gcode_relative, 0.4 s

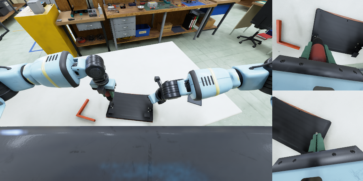R 435 -98 851, 32 24 -92, 51 -86 -5, 2. L 426 160 910, -2 0 -100, -11 -99 0, 36. Base. Head 0 56. Camera 152 0 1362, 56 0 -83, 0 -100 0

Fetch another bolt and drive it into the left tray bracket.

T1 G91 G1 X-12.7 Y81.0 Z-3.4 A1.0 B-5.4 C10.6 S0.0
T2 G91 G1 X0.0 Y0.0 Z0.0 A0.0 B0.0 C0.0 S0.2
